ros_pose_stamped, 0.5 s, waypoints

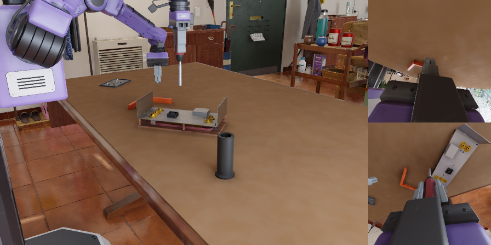R 530 -58 999, -1 0 -100, -22 -98 0, 28. L 581 252 821, -25 -48 -84, 89 -45 0, 2. Base. Camera -7 -1072 1155, 45 82 -35, 88 -48 -2
right_pose: {position: {x: 0.5304, y: -0.0584, z: 0.9987}, orientation: {x: -0.994, y: 0.109, z: 0.005, w: 0.002}}
right_gripper: {position: 0.0283}
left_pose: {position: {x: 0.5808, y: 0.2516, z: 0.8207}, orientation: {x: 0.818, y: 0.502, z: -0.239, w: 0.144}}
left_gripper: {position: 0.0017}
base: {forward: 0.0000, left: 0.0000, turn_left: 0.000}

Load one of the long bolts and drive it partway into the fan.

right_pose: {position: {x: 0.5301, y: -0.0584, z: 0.9996}, orientation: {x: -0.994, y: 0.109, z: 0.005, w: 0.002}}
right_gripper: {position: 0.0000}
left_pose: {position: {x: 0.5519, y: 0.0312, z: 0.8397}, orientation: {x: 0.671, y: 0.518, z: -0.420, w: 0.325}}
left_gripper: {position: 0.0000}
